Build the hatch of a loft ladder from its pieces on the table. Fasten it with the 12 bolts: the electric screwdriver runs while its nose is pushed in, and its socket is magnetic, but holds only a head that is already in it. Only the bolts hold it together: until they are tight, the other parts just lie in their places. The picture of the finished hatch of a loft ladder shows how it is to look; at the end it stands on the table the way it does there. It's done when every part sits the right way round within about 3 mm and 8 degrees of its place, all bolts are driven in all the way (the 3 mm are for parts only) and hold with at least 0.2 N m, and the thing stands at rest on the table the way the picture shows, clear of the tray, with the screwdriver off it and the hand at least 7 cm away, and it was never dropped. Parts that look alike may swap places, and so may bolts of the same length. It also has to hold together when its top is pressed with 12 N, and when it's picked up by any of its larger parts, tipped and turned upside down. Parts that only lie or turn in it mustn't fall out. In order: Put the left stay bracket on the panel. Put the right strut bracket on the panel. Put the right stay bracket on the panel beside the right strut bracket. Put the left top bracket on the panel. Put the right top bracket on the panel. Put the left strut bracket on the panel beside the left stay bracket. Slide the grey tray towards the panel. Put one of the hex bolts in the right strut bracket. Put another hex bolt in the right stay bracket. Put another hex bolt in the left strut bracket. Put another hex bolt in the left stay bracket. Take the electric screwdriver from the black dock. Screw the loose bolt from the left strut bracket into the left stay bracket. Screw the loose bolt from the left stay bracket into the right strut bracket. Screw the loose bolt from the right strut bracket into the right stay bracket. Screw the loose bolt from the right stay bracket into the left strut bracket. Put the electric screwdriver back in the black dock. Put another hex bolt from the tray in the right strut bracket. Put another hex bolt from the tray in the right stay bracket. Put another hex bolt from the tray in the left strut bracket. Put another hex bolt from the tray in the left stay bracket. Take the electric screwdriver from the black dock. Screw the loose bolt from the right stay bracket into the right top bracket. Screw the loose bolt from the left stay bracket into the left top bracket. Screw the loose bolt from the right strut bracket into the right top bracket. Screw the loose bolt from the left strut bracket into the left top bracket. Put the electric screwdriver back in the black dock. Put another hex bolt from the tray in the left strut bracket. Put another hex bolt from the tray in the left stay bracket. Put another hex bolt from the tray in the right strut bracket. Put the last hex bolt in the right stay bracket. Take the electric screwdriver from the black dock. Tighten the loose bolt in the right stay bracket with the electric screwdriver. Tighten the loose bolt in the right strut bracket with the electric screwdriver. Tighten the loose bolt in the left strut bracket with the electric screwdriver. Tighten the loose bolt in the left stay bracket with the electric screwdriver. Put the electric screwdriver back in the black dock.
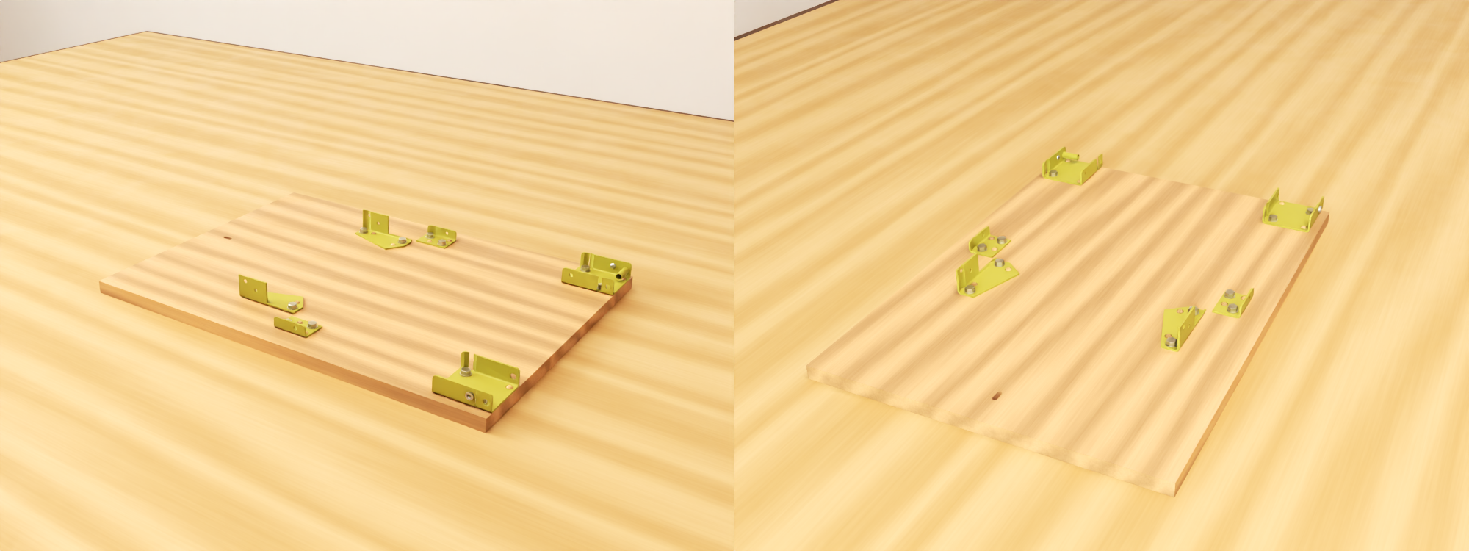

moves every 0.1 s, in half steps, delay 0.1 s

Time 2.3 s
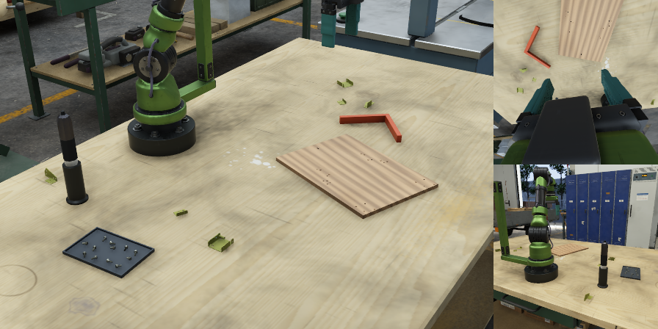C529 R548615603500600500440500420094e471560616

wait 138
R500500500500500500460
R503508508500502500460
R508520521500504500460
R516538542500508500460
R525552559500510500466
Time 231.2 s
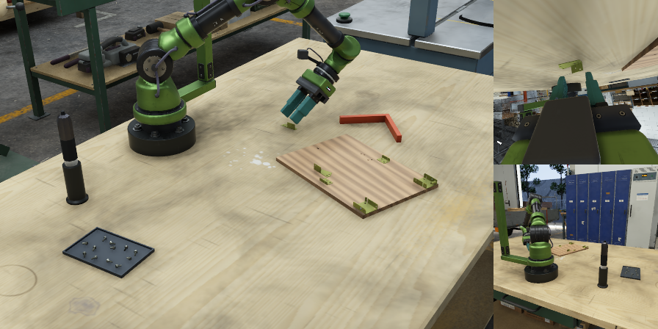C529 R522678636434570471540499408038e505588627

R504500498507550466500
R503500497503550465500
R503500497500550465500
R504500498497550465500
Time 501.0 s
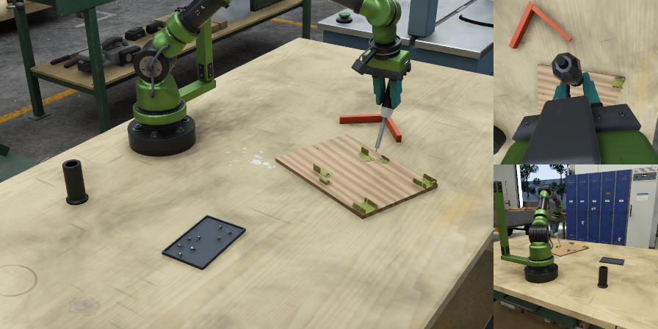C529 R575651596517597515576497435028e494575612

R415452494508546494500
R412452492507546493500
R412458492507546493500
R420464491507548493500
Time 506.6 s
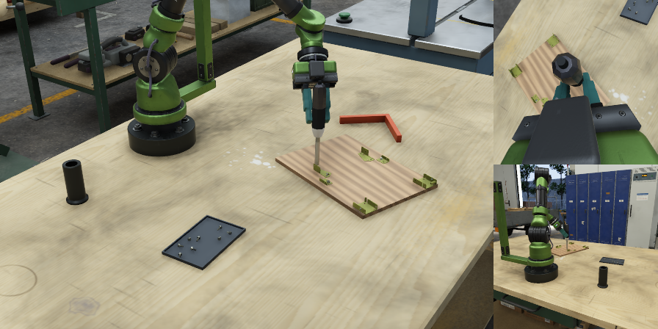C529 R534654577504576435400500494028e472561615

hold
R500502500
R500502500e502500507
R500502500
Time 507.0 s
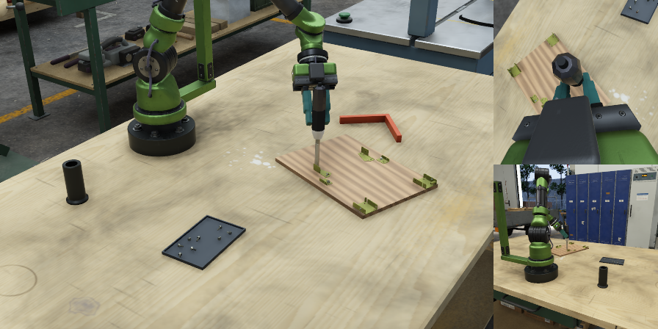C529 R534655577504576435400500494028e473561615

hold
R500500500
R500502500
hold
hold
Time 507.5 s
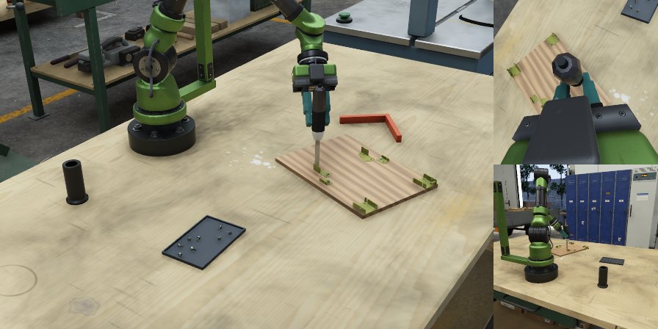C529 R534655577504576435400500494028e473561616

hold
hold
hold
hold
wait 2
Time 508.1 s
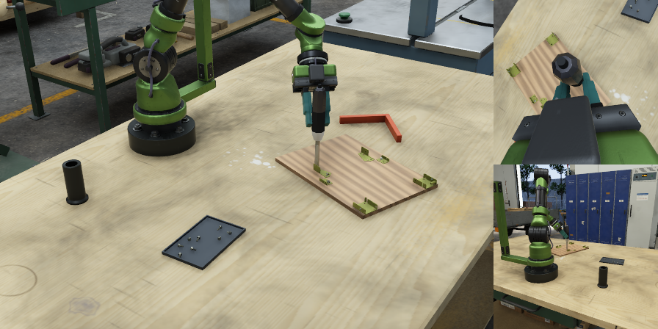C529 R534656577504576435400500494028e473561616

hold
hold
hold
hold
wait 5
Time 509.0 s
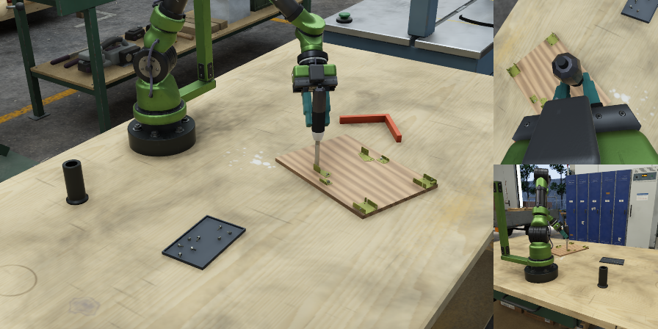C529 R534656577504576435400500494028e473561616

hold
hold
hold
hold
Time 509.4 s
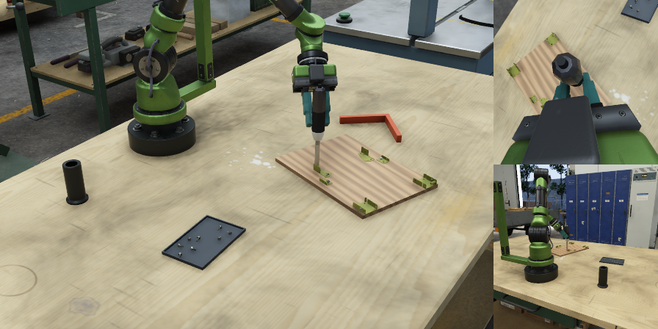C529 R534656577504576435400500494028e473561616

hold
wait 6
R500500500
R500502500
R500504500
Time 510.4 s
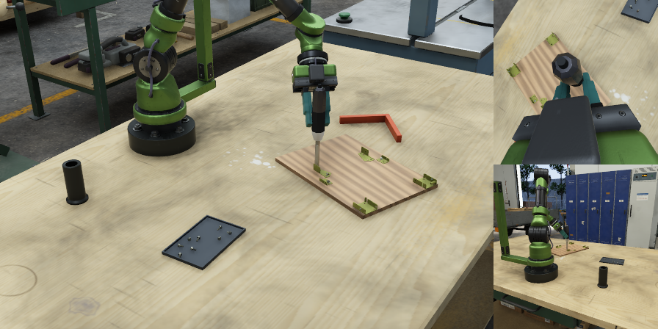C529 R534656577504576435400500494028e473561616

R501506501
R500508500
hold
R500506500
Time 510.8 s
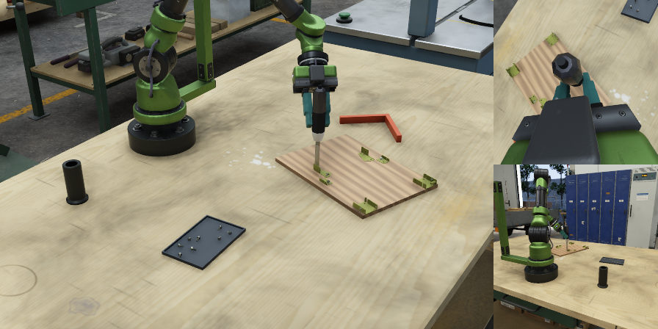C529 R534656577503576435400500494028e474561616

R500508500
hold
hold
R499506501
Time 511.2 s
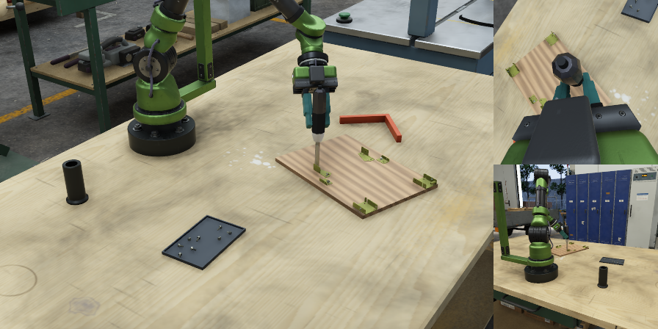C529 R534656577503576435400500494028e474561616

R499508501
hold
hold
R499508499
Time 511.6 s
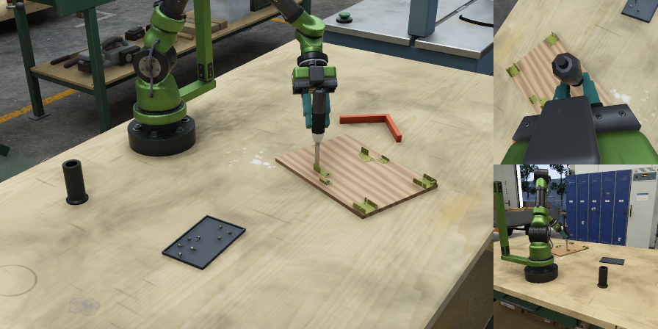C529 R534657577504575434400500494028e474561616

hold
hold
R501508499
hold
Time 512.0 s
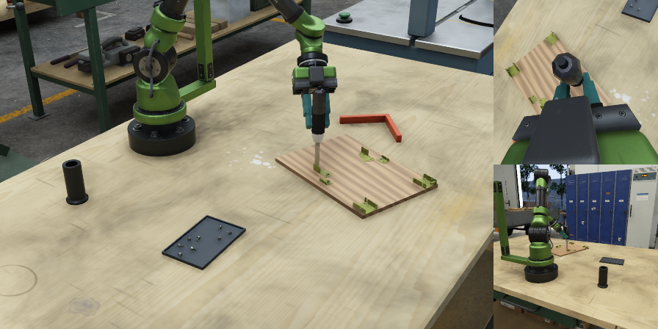C529 R534657577504576435400500494028e474561616

hold
hold
R499506501
hold
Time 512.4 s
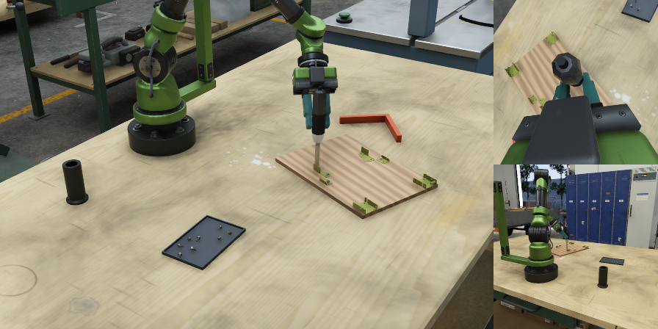C529 R534657577503576435400500494028e474562616

R499508501
R497508500
hold
R499508499
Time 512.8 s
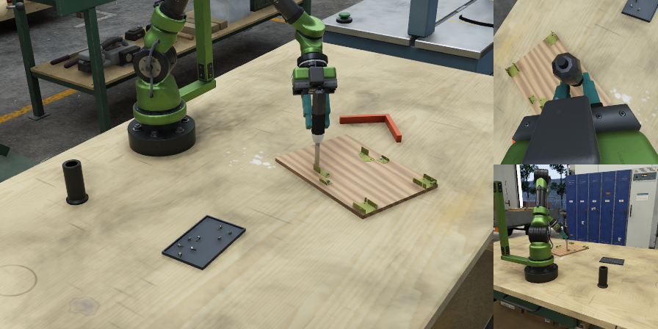C529 R534657577504575434400500494028e474562616

hold
hold
R500508500
hold
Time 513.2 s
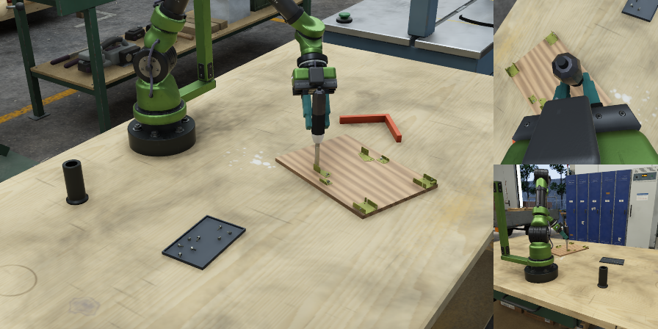C529 R534657577504576435400500494028e474562616

hold
hold
R500508500
hold
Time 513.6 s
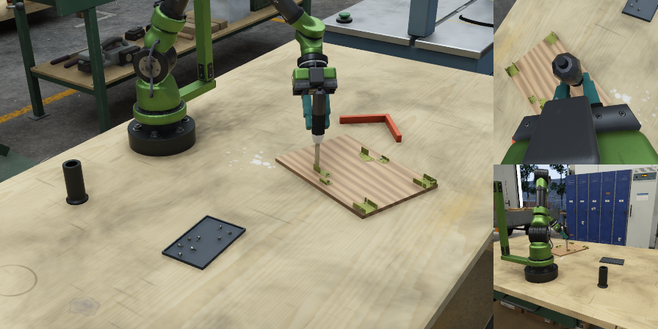C529 R534657577504576435400500494028e474562616

R499508499
hold
R499508499
hold
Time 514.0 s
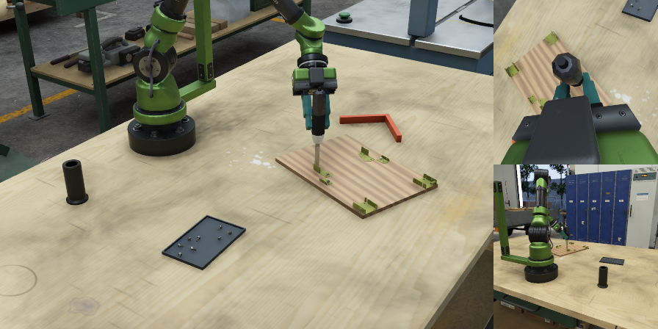C529 R534657577504576435400500494028e474562616

hold
hold
hold
hold
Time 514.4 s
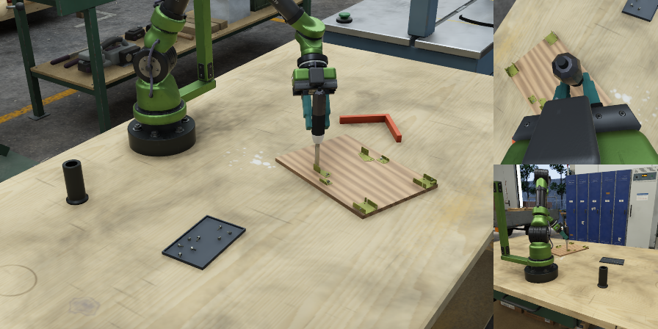C529 R534657577504576435400500494028e474562616

hold
hold
hold
hold
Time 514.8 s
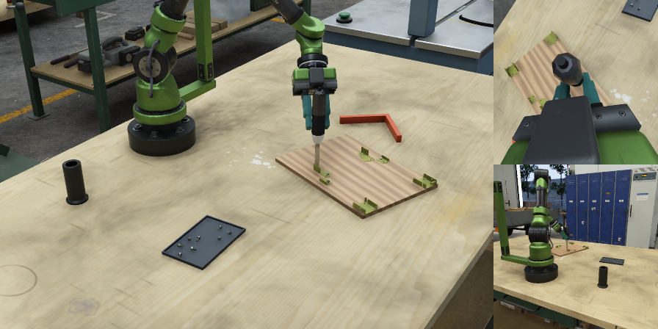C529 R534657577504576435400500494028e474562616

hold
hold
R500506500
R500502500
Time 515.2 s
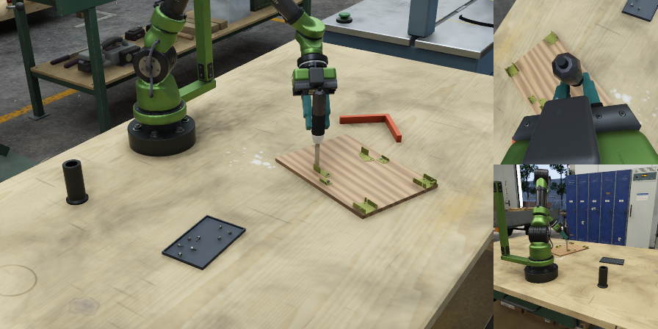C529 R534657577504576435400500494028e474562616

R499500499
R499500499
R500500500
R500500500
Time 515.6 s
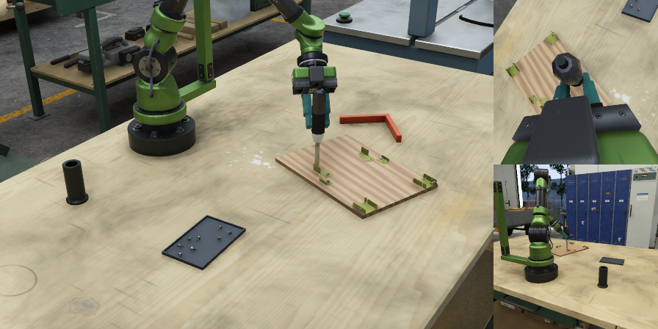C529 R534657577504576435400500494028e474561616

hold
hold
hold
hold
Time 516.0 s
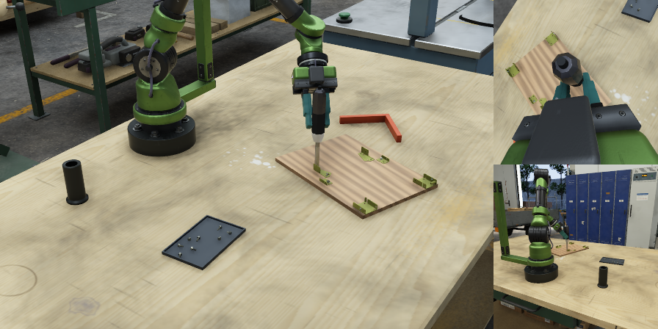C529 R534657577504576435400500494028e474561616

hold
hold
hold
hold
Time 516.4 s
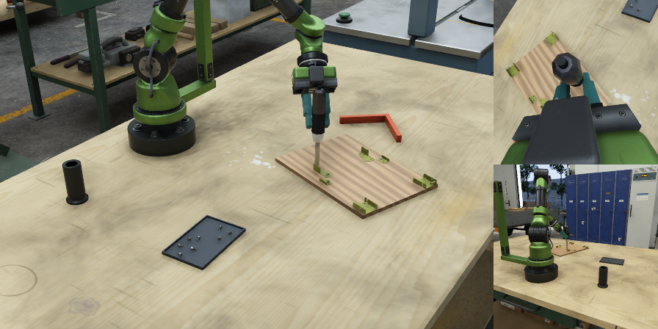C529 R534657577504576435400500494028e474561616

hold
hold
hold
hold
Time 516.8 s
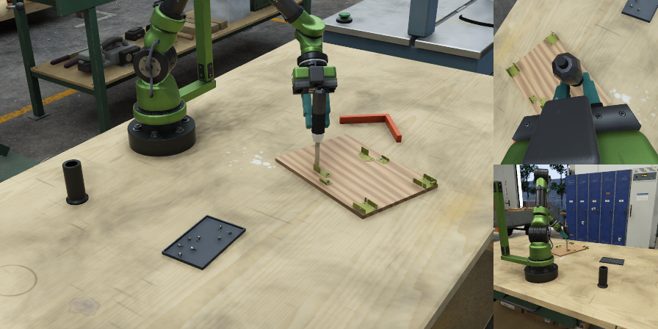C529 R534657577504576435400500494028e474561616

hold
hold
hold
hold
hold
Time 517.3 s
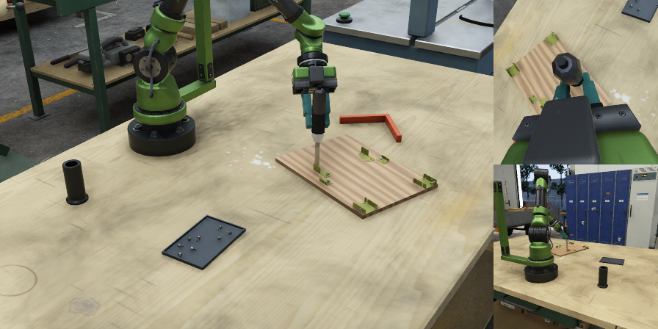C529 R534657577504576435400500494028e474561616

hold
hold
hold
hold
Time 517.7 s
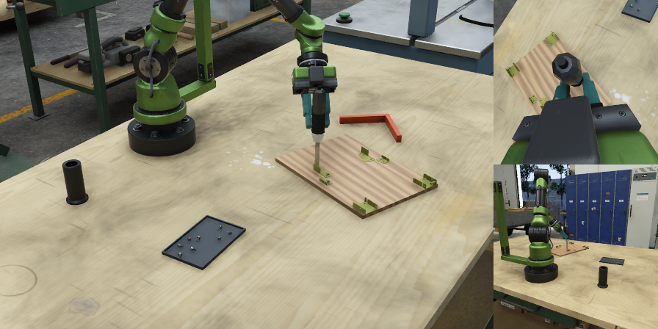C529 R534657577504576435400500494028e474561616

hold
hold
hold
hold
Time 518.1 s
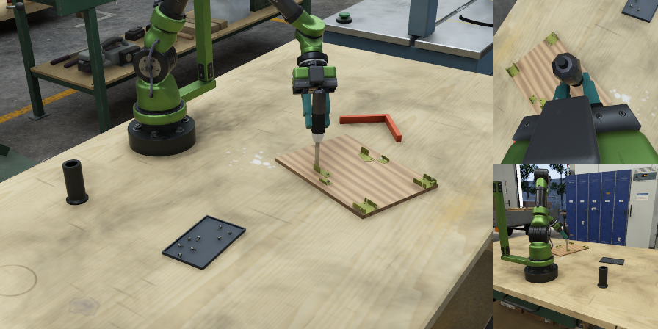C529 R534657577504576435400500494028e474561616

hold
hold
hold
R504502501499500504500
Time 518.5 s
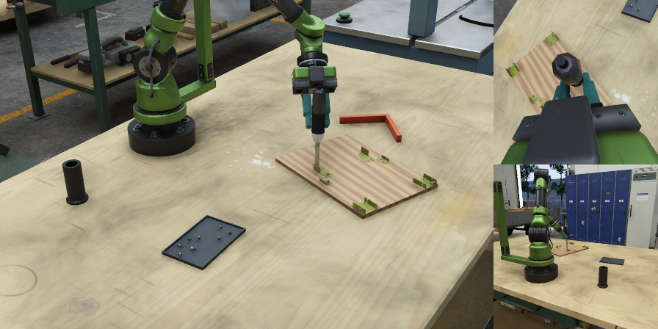C529 R534657577504576435400500494028e474561616

R510502504495500509500
R516504509491500516500
R522506512485500522500
R525508515482500525500
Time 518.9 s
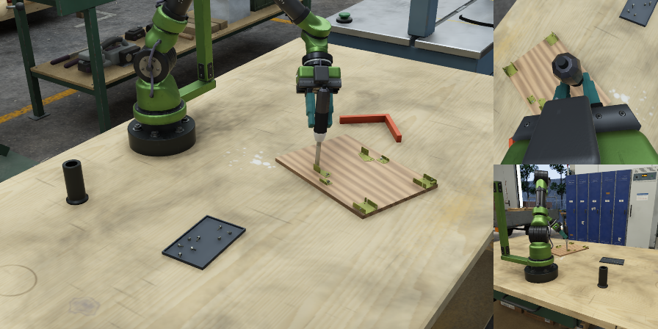C529 R536657578498573432400492495028e478564616

R525510515484500526500
R522512515485498525500
R520512513485498522500
R515510511489500517500
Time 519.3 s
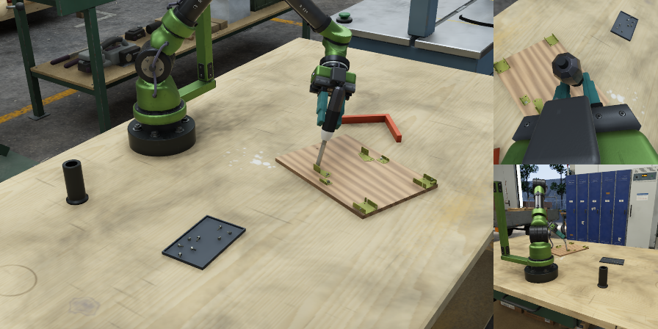C529 R541658581484561423404472497028e491572621

R509506505495500509500
R501502501500500503500
R501498499
R500494500
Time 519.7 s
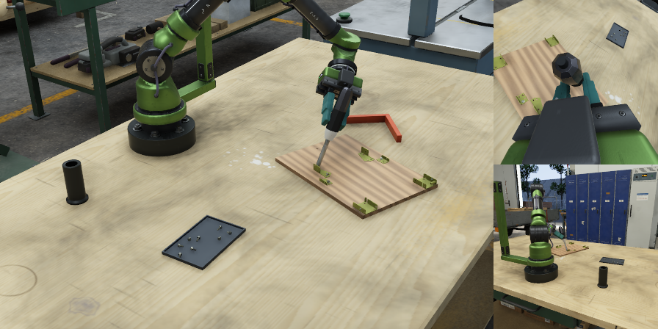C529 R544659583479555419407463499028e496577624

R500490500501500499500
R499482499503500494500
R496470496507500487500
R494472495508498488500
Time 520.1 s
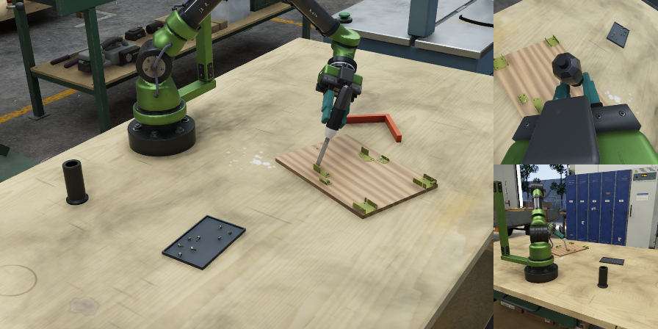C529 R544657583480557420406465498028e494575623

R497484494505492494500
R497496494506482497500
R496498493508470497500
R497496489510462495500
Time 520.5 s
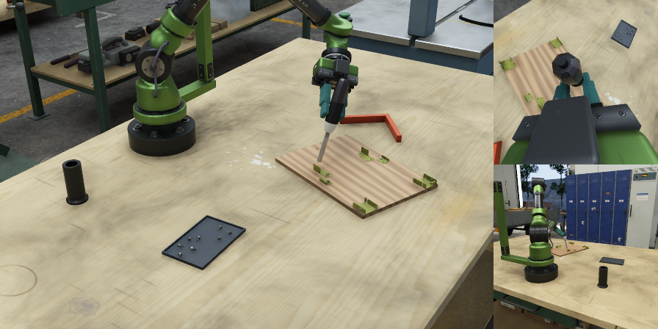C529 R542653581489563423405471490028e487569621

R500496486511458497500
R501498487510456501500
R500498489509456503500
R502498489507458501500
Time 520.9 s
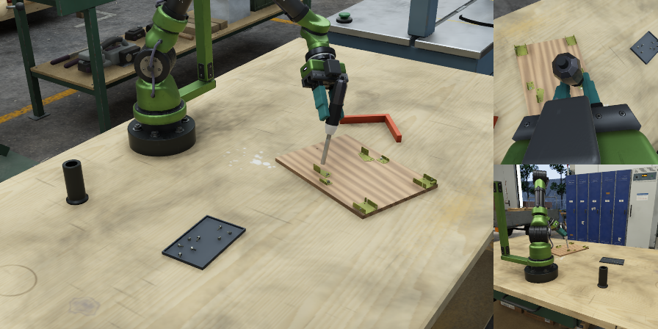C529 R542653579514568429412475459028e476562618

R505498489506458503500
R507498490506460505500
R505500491504466504500
R504500496503478503500
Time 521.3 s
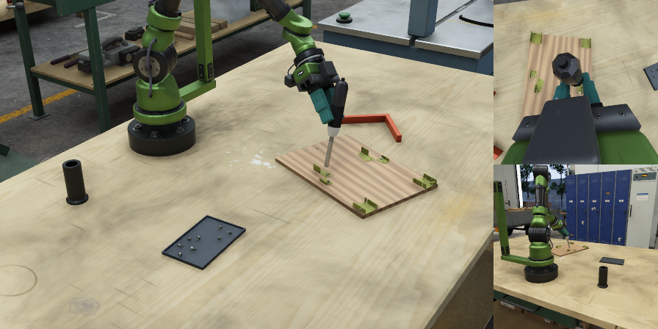C529 R543653576534573440431476432028e467558616

R503498497501488501500
hold
hold
hold
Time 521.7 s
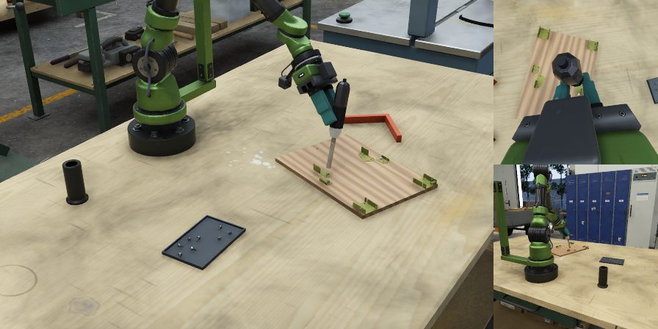C529 R544653575539574445439476424028e464558615

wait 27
R500500500
R499504499
R497506497
R496508499
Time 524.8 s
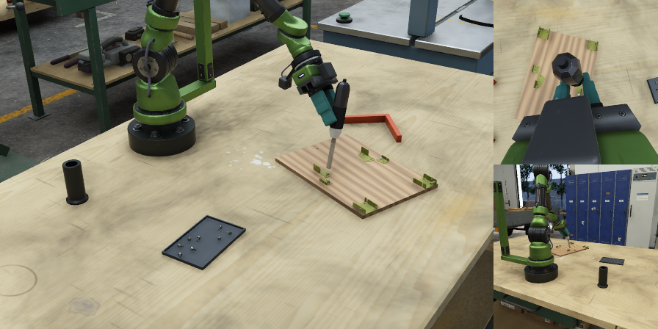C529 R544654575539574445439476424028e465558615

R496506499
R499506499
hold
R500504500
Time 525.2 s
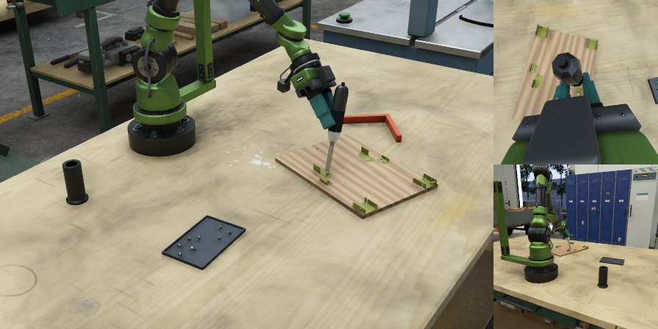C529 R543655575539574445439476424028e466558615

hold
R500502500
hold
R501500501
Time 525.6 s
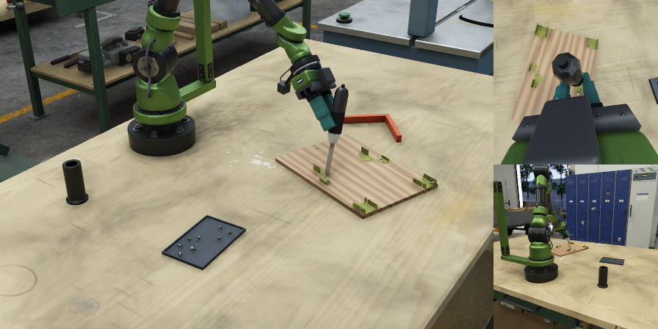C529 R543656575539574445439476424028e466558615

R501500501
R503500503
hold
hold
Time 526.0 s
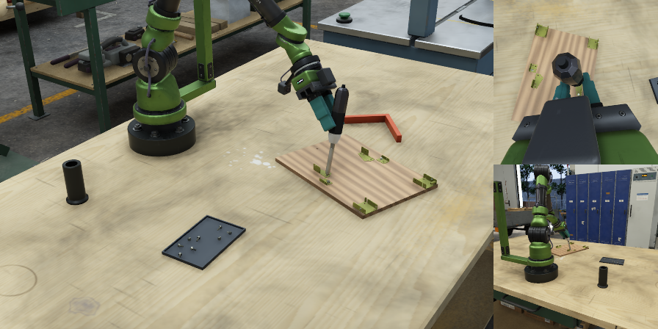C529 R543656575539574445439476424028e467559615

hold
hold
hold
hold
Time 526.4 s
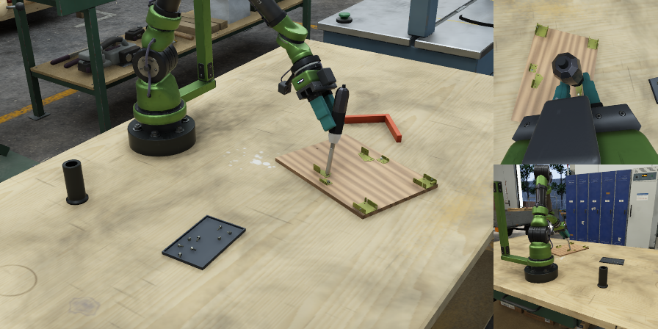C529 R543656575539574445439475425028e467559615

hold
hold
hold
hold
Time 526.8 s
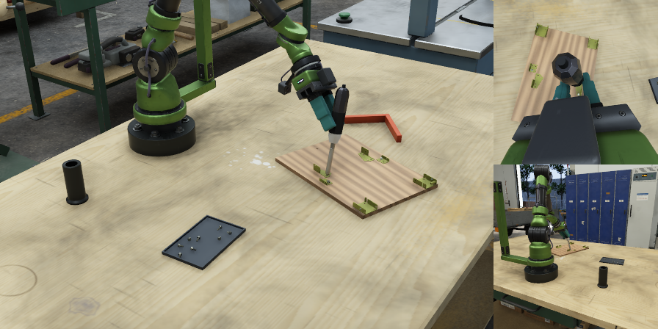C529 R543656575539574445439475425028e467559615

hold
R500502503499500499500
R505506513489498503500
R508510521479496508500
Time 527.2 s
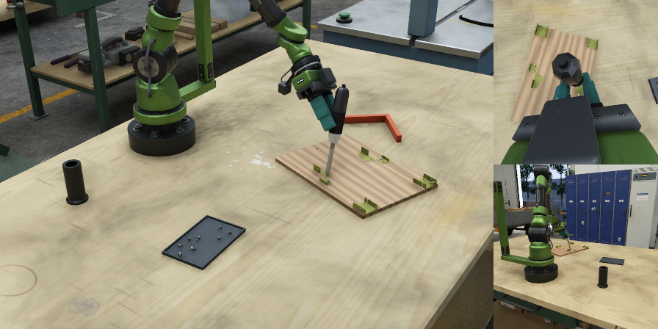C529 R544656576538573443439473425028e467559615

R512514525476498511500
R513516524478500515500
R513516521479498516500
R510516518482498513500
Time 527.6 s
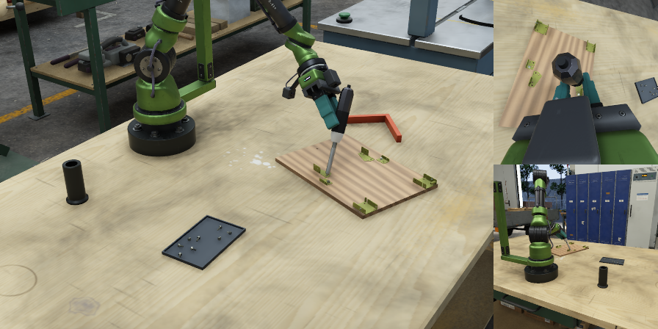C529 R546659581531564430444453432028e476562618

R509512514486498509500
R507508510492500506500
R503504503
R499500499506498497500
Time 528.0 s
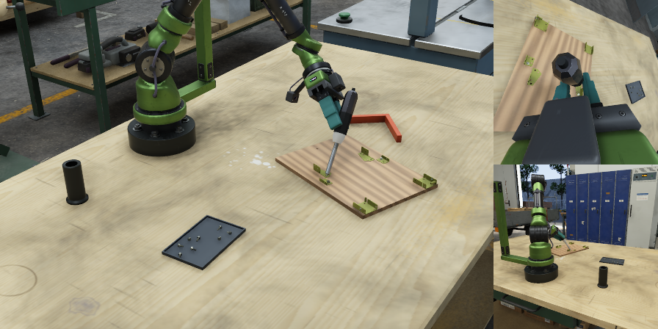C529 R548661583527558423448441438028e484567621

R494494492512498493500
R494492489517500491500
R495492490514502491500
R497492494508500494500
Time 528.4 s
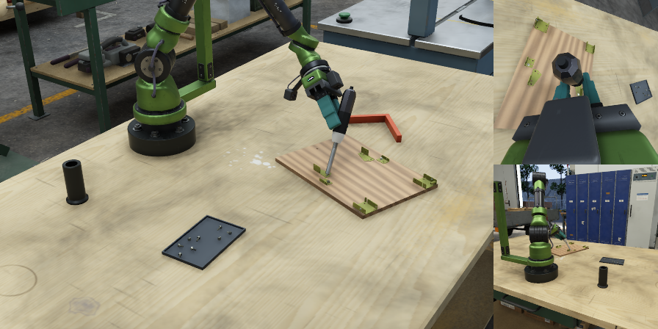C529 R547660581530562428446449433028e480564619

R500492500504500496500
R503492503
R502492504
R502492504
